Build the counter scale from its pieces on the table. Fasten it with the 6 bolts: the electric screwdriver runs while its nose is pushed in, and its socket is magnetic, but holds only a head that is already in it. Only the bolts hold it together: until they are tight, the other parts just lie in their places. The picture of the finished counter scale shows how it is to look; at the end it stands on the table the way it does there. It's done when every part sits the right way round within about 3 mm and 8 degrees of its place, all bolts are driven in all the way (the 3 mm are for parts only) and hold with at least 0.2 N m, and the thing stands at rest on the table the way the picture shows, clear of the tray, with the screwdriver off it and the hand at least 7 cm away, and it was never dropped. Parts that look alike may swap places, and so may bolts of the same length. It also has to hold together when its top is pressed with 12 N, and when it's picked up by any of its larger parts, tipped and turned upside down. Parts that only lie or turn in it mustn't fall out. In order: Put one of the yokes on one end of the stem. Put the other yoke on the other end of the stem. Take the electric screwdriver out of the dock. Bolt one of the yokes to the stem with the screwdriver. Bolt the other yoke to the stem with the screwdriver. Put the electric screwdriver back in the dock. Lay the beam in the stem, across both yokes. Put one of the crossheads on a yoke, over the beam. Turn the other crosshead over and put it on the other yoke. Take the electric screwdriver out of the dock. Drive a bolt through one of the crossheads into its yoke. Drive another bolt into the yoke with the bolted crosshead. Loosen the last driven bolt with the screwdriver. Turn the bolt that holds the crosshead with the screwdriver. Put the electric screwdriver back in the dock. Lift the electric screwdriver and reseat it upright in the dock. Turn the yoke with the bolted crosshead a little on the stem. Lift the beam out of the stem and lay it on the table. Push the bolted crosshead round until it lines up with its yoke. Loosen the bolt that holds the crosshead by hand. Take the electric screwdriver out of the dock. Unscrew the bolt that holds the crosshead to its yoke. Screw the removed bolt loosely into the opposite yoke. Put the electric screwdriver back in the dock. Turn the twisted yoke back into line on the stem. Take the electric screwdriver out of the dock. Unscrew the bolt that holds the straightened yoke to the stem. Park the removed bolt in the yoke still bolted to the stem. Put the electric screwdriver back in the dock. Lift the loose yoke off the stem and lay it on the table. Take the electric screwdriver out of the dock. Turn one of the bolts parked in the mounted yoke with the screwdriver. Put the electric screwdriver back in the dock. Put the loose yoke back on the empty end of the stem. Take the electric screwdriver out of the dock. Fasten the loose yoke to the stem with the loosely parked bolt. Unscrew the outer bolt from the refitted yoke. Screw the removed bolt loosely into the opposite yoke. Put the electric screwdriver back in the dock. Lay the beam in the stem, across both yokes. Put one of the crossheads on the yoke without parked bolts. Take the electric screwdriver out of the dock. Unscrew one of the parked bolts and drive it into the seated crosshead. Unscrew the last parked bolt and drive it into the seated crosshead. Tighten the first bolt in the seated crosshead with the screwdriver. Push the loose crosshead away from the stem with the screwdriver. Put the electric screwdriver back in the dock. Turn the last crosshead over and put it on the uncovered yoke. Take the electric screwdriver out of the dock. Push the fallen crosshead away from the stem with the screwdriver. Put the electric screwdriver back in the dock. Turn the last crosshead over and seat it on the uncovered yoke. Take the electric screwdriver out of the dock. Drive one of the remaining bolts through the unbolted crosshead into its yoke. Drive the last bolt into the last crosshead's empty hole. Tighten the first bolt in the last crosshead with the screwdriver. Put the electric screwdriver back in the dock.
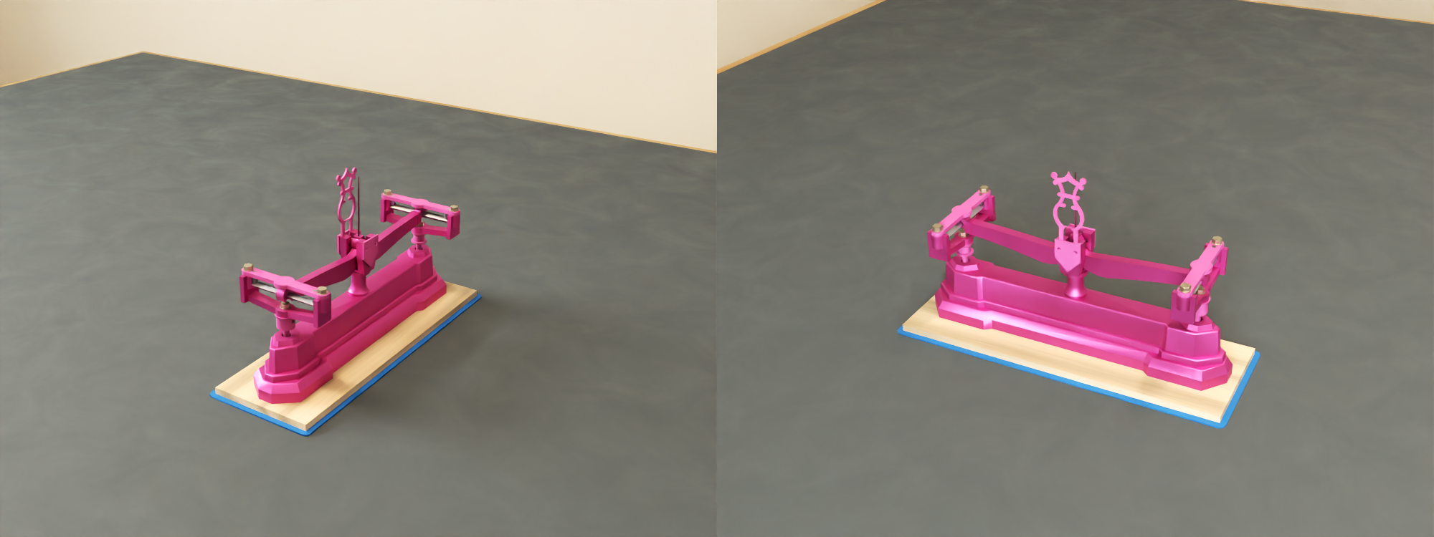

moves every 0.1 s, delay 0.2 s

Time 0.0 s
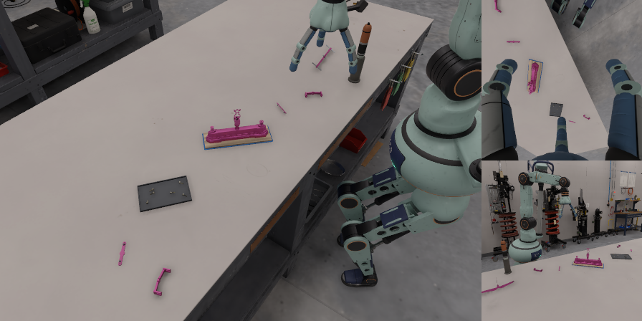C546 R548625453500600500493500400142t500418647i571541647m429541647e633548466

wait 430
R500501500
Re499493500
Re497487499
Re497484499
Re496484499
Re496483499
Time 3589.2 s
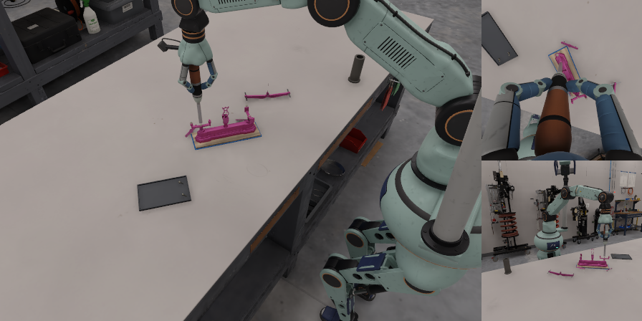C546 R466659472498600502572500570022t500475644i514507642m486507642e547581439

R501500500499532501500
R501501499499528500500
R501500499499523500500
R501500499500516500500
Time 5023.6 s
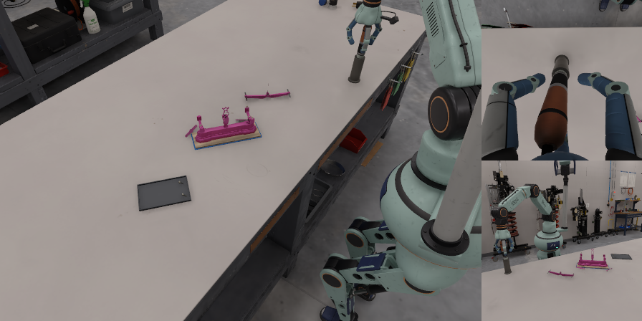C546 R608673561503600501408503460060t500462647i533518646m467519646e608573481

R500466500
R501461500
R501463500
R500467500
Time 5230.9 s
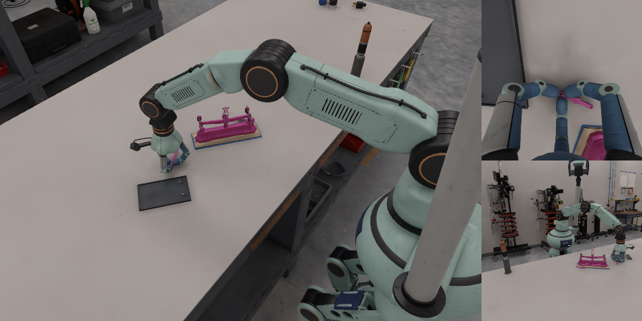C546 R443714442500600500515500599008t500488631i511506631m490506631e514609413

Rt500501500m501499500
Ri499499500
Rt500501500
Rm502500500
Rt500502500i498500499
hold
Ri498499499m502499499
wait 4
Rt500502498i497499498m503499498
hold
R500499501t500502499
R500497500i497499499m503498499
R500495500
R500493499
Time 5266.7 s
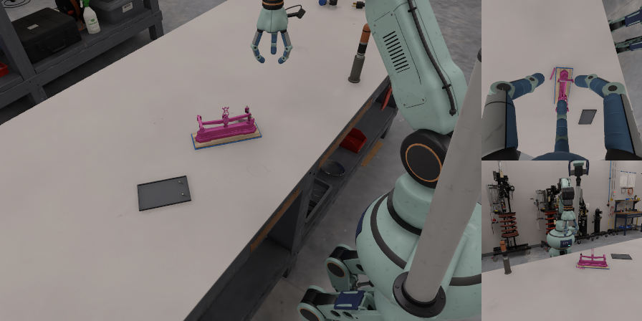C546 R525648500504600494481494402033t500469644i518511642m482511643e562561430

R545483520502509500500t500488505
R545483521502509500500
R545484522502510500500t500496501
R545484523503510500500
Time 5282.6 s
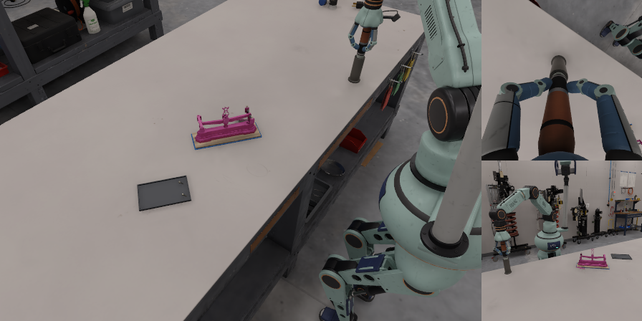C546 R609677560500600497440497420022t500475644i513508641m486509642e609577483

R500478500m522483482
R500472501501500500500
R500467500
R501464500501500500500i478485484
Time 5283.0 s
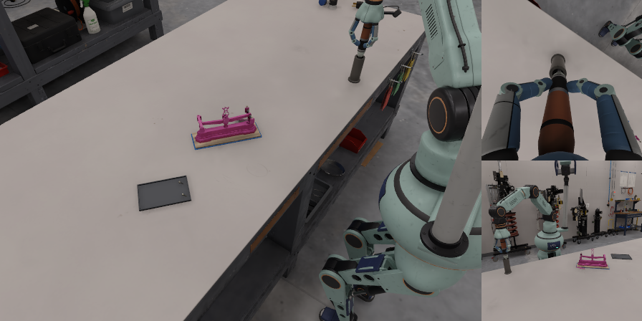C546 R608672560500600496440497420022t500475644i514508642m486509642e609575482

R501463500m522482482
R500465500501500500500
R500469500
R500475500501500500500
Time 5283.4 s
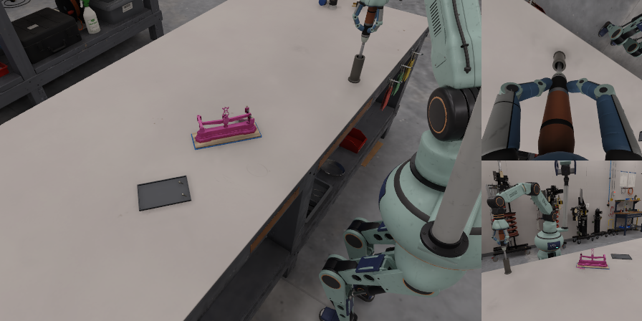C546 R608655560500600498440498420022t500475644i514508642m486509642e609569477

R500483500
R499489500
hold
R500498500m521481482
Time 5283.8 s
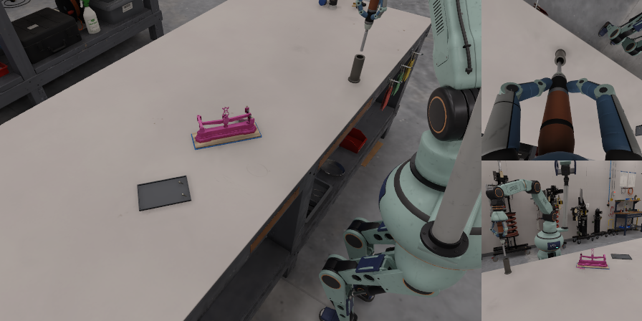C546 R608646560500600500440499420022t500475644i514508642m486509642e610567475

hold
Ri479485484
Rt500527486
hold
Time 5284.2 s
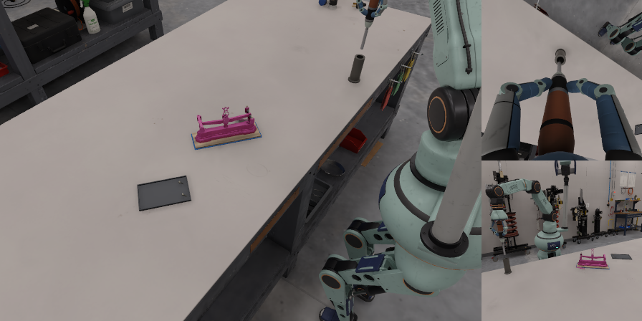C546 R608645560500600499440499420022t500475644i514508642m486508642e610567475

hold
Rt500527485
hold
hold
hold
hold
Ri480485485
hold
hold
Rm521481482
hold
hold
Rt500528485
hold
hold
hold
hold
Rt500528484
hold
Ri481485485
hold
Rm520480482
hold
Ri481485486
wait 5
Rt500529484
hold
hold
R499499499501504500500i482485486
R497498498501509500500
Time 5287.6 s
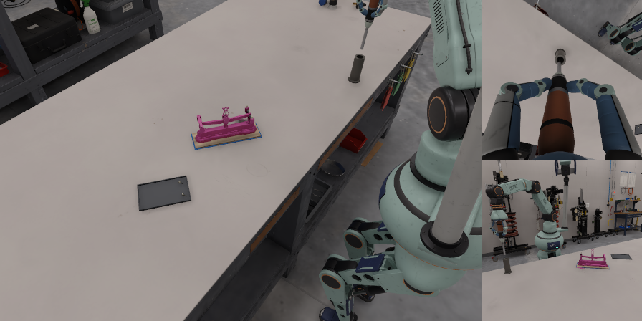C546 R608645560500600499440499420022t500475644i514508642m485508642e610567475

R495497497501515499500t500529483
R493496496501521499500
R491496494501527500500
R489496492501532500500
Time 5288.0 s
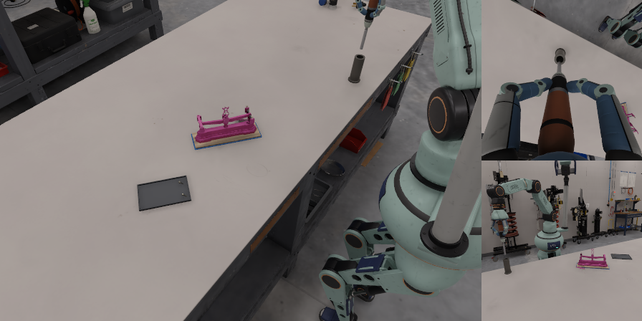C546 R607644559501600501427501431022t500475644i514508642m485508642e608565473

R485496491501533500500
R482496488500533500500
R480496485500533500500m520480483
R477497482500534500500
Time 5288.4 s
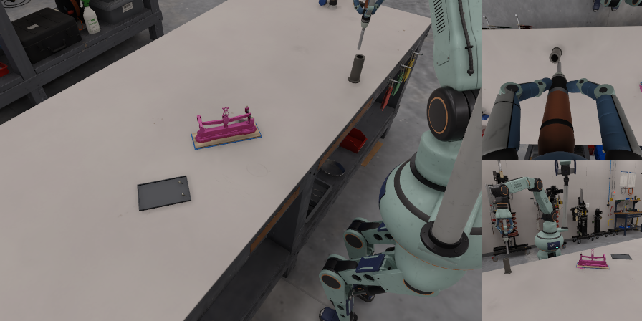C546 R601643556501600502404502473022t500475644i514508642m485508642e606561469

R473498479500534500500i482485487
R469499477500533500500
R466499476500533500500
R464499474500533500500
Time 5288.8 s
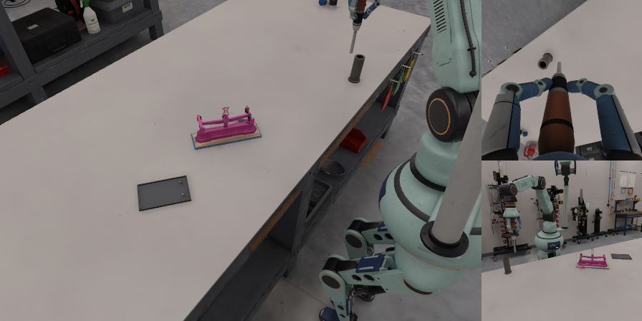C546 R590642547503600501403502524022t500475644i514508642m485508642e601557462

R462501472500532500500
R459502469499532500500
R459503469499531501500
R460503468500530501500t500530483i483484487
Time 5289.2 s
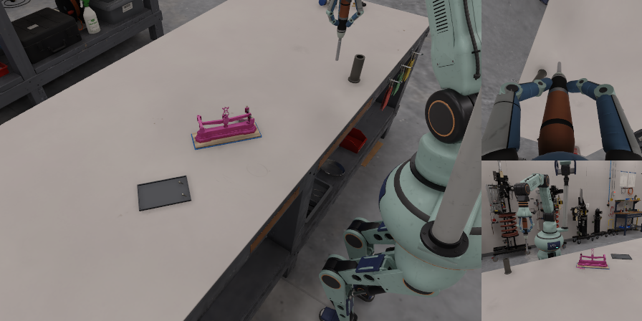C546 R574643535504600500426503567022t500475644i514508642m485508642e595553455

R460502468500529500500
R458502468500528500500
R458503468500528500500t500529483
R459503466500529500500m519479483
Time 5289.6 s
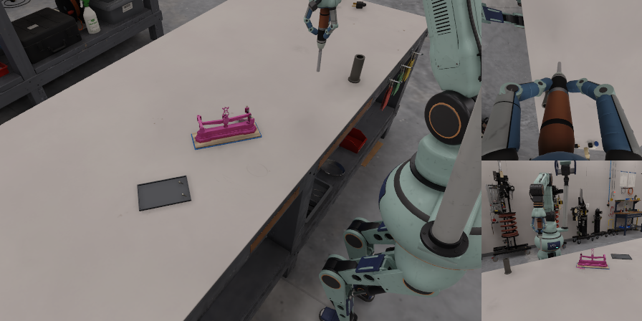C546 R556644521504600499463502593022t500475644i514508642m485508642e590551448

R459504465500529501500
R460504465501530501500i483485487
R461505466501531501500
R463506468500531501500
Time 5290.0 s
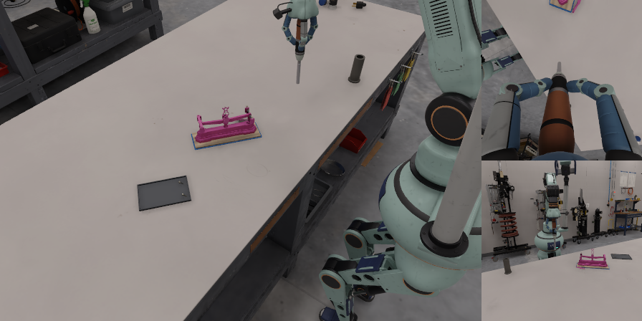C546 R538646506504600499506501600022t500475644i514508642m485508642e585550442

R466506471500532501500
R469505473501533501500
R473505474501534501500
R477506476501534501500
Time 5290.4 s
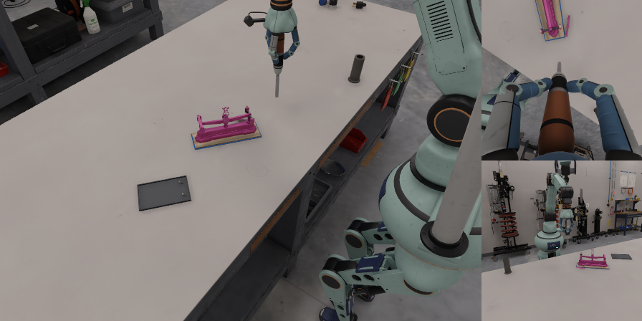C546 R524649493503600499547500588022t500475644i514508642m485508642e581551440

R481506480500533501500
R484505483500533501500
R488505486501534500500
R491505488501533500500
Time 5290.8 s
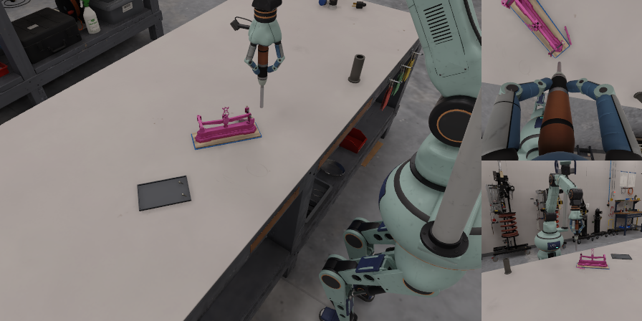C546 R512652482502600499587499549022t500475644i514508642m485508642e576553437

R494505491501529501500
R496503494501525501500
R497501496500518500500
R498500497500511500500
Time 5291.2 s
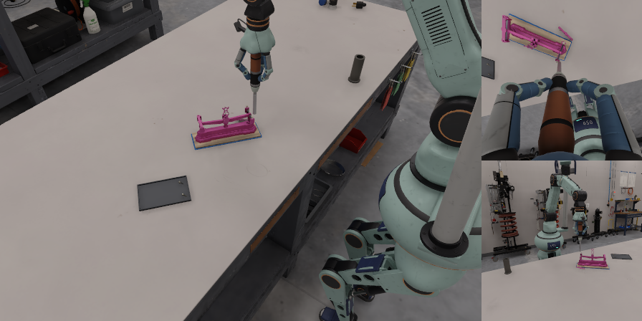C546 R509654477501600500600499508022t500475644i514508642m485508642e574553436

R499500498500505500500
hold
R500499500i484484487
hold
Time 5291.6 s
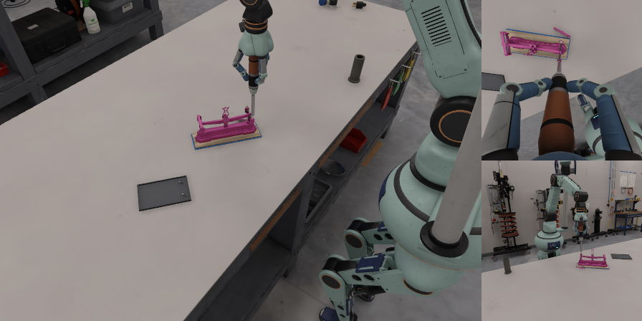C546 R508655476502600500599498489022t500475644i514508642m485508642e574553435

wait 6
Ri484485488
hold
R500499500500501500500
hold
hold
